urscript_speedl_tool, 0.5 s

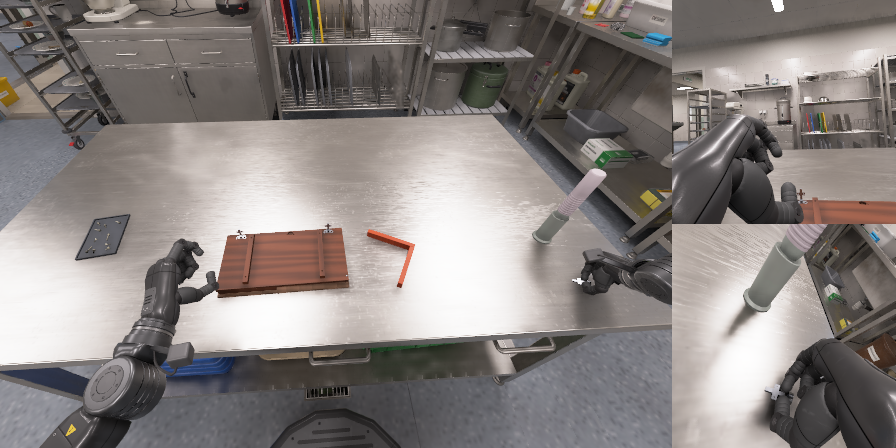R 609 598 343, 0 100 1, 48 -1 88, 0, tips 18 35 106, 19 55 107, 6 44 66, -10 42 59, -21 41 53. L -246 446 303, 36 48 80, 40 70 -59, 19, tips 17 -23 106, 17 -71 108, 7 -43 75, -10 -40 66, -22 -39 60. Base. Camera 600, 0 74 67, 100 0 0

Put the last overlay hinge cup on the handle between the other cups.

speedl(in_tool([0.003, 0.000, -0.063, 0.00, 0.00, 0.00]), a=5) # right
rq_move(255) # right
set_thumb([0.000, 0.003, 0.000]) # right
set_index([0.000, -0.003, 0.000]) # right
set_middle([0.000, 0.002, -0.002]) # right
set_ring([0.000, 0.000, 0.000]) # right
set_little([0.000, 0.000, 0.000]) # right
speedl(in_tool([0.032, 0.009, 0.020, -0.11, 0.00, 0.08]), a=5) # left
rq_move(230) # left
set_thumb([0.002, -0.011, 0.000]) # left
set_index([0.002, 0.019, 0.000]) # left
set_middle([0.000, 0.000, 0.000]) # left
set_ring([0.000, 0.000, 0.000]) # left
set_little([0.000, 0.000, 0.000]) # left
set_base([0.000, 0.000, 0.000])
